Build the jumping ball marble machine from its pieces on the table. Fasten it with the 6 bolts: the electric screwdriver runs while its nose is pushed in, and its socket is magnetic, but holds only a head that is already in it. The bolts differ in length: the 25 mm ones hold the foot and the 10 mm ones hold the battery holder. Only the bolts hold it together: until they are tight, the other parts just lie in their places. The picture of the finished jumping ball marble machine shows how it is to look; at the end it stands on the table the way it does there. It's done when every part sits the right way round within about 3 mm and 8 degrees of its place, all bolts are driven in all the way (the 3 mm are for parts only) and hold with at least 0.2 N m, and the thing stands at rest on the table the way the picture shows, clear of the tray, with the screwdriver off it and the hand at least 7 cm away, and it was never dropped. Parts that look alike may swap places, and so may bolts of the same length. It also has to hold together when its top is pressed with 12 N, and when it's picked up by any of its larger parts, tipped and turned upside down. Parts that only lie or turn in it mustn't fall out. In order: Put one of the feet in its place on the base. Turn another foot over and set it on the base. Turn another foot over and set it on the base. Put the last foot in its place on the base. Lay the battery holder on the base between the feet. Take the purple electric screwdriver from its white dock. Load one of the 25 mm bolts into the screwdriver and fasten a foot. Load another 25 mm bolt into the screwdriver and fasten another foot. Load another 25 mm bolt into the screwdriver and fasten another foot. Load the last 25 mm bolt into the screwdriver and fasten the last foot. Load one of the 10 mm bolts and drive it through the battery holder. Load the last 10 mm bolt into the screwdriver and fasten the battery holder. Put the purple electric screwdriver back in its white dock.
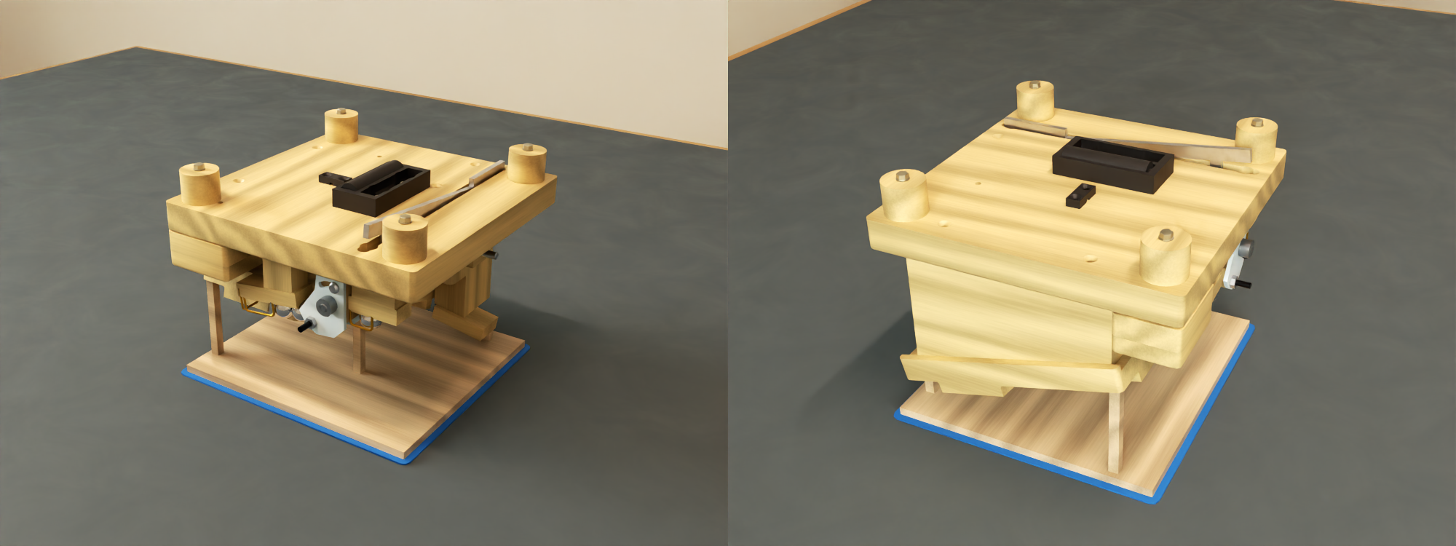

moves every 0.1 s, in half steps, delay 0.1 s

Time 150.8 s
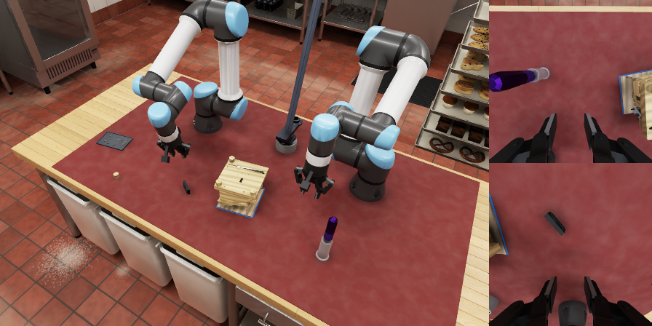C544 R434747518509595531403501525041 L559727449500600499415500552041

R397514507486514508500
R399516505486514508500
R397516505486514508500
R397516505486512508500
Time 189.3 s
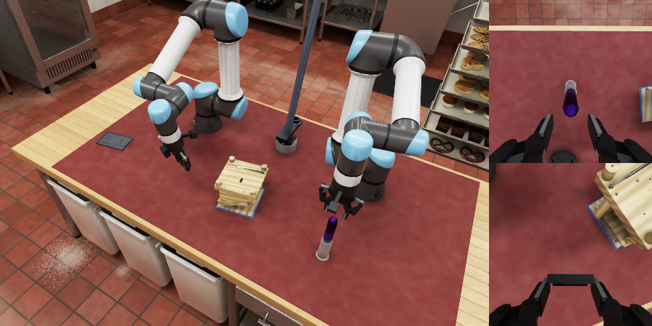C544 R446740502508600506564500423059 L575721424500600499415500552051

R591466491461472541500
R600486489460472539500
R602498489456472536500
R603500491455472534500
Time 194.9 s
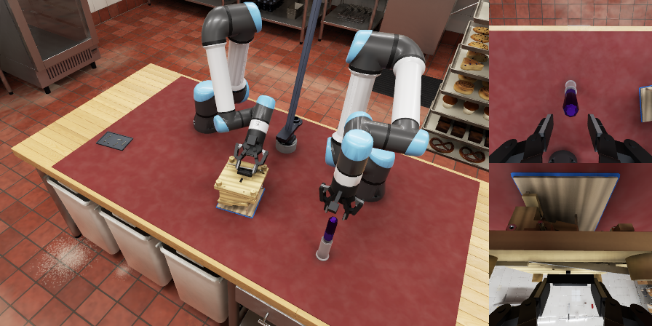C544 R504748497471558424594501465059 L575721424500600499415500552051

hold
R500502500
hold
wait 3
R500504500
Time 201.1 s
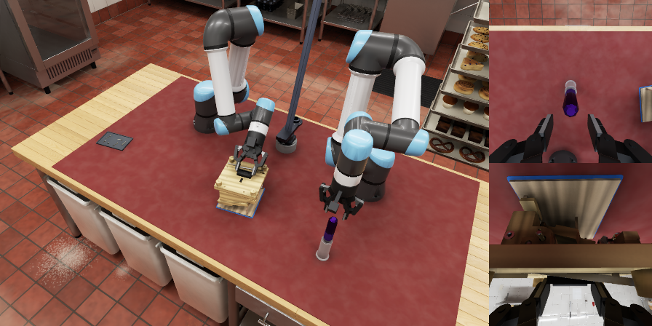C544 R504750497471556423593500464059 L575721424500600499415500552051

hold
hold
R498502500
hold
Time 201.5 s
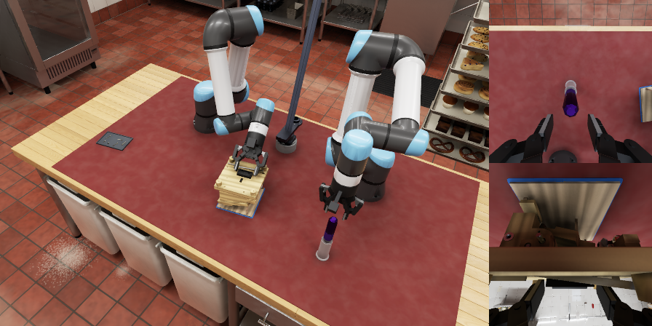C544 R504751497472558423594500465073 L575721424500600499415500552051

hold
R500500502500500500497
R498484502500502500496
R495462503500502500490
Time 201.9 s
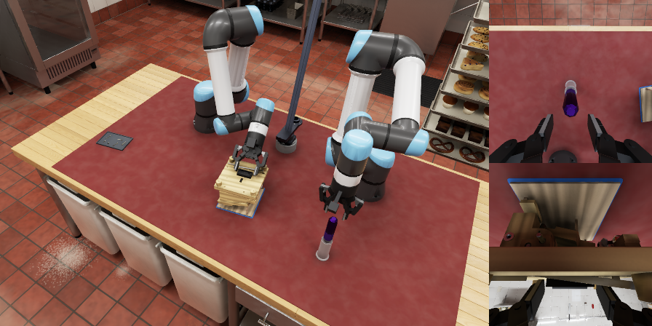C544 R504750497472558424594500465068 L575721424500600499415500552051

R475456512502510498503
R444460526507520497460
R421474540509530496460
R409492548509536494460
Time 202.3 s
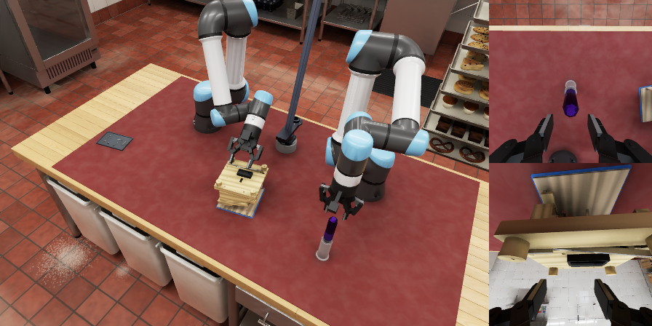C544 R496742501465560428590500456054 L575721424500600499415500552051

R407506551509540494469
R407510551511544494500
R406510553512548492500
R406510553510550490500
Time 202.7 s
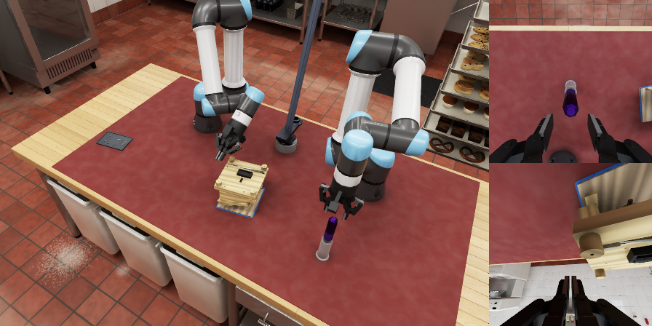C544 R476743512449567445573499431008 L575721424500600499415500552051

R407512551510554490500
R405512549511556488500
R405512549509558485500
R409512552507560485500
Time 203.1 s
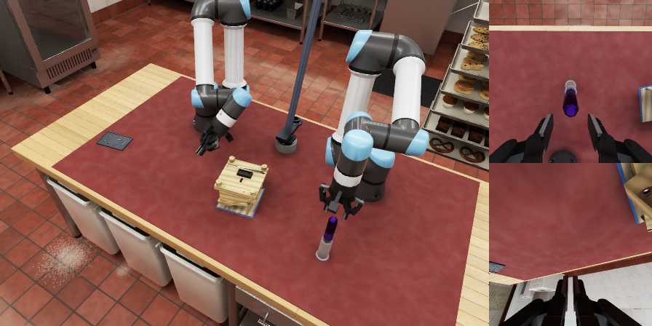C544 R453746524439576476536499407007 L575721424500600499415500552051

R409512552505562485500
R407512549503562484500
R407512547501562484500
R409512548499564482500
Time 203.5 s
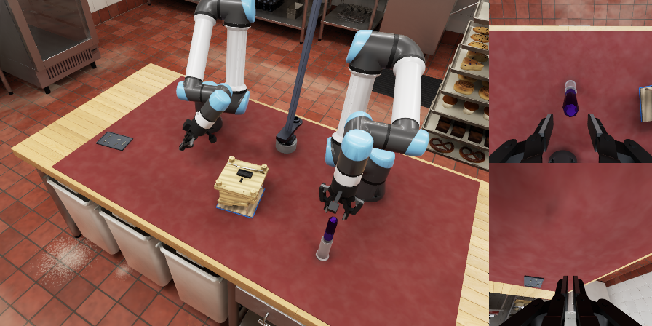C544 R436749533443582501497499400007 L575721424500600499415500552051

R414512546497564483500
R412512546497564483500
R412510546495562485500
R414508546490562486500
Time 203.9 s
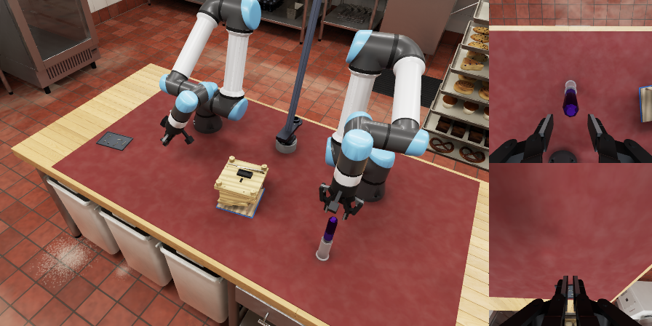C544 R417751543460589522452500412007 L575721424500600499415500552051

R416508547488562488500
R412508546488562489500
R409510548487562491500
R409512548487562491500
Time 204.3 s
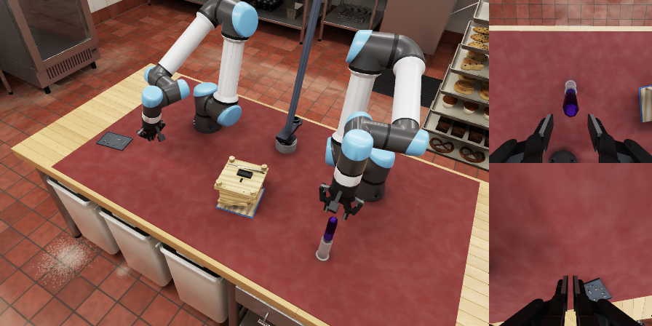C544 R398753553481594527418500443007 L575721424500600499415500552051

R411510548485560493500
R411510548485560495500
R411508548484558499500
R409508548485556501500
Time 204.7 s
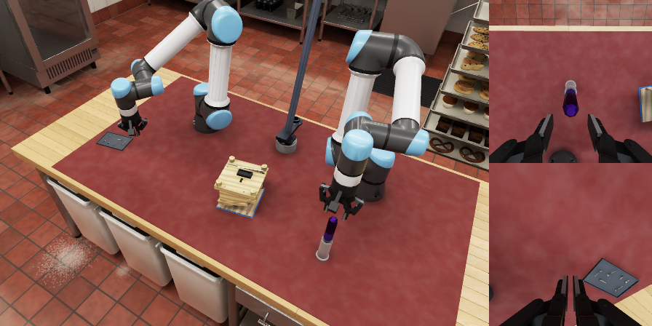C544 R377756565499598520400501491007 L575721424500600499415500552051

R408510545485552501500
R408512543485550501500
R408514545487548504500
R408514545489544506500
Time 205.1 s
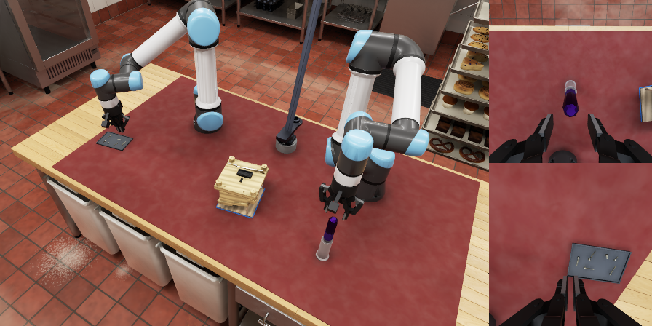C544 R357758574504600509404501529007 L575721424500600499415500552051

R410522544491542506500
R411530540491538506500
R426546533491534506500
R448560525493528507500
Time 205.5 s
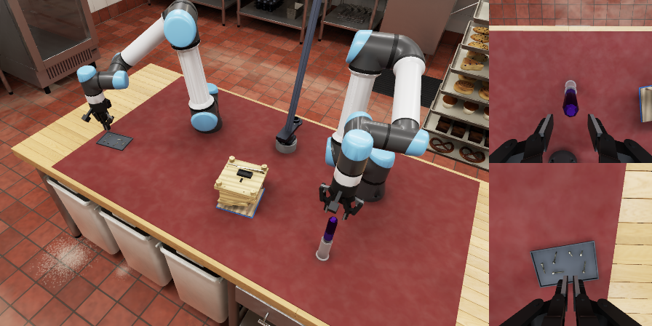C544 R340763582502600502415501553007 L575721424500600499415500552051

R475562512497518506500
R493552503499510504500
R500532498
R502512498
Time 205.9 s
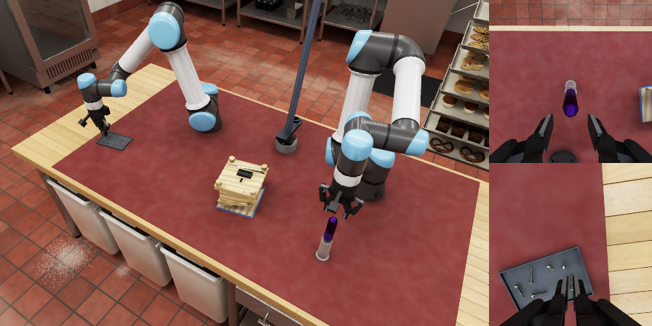C544 R335776585500600499423501564007 L575721424500600499415500552051

hold
R500500500
hold
hold
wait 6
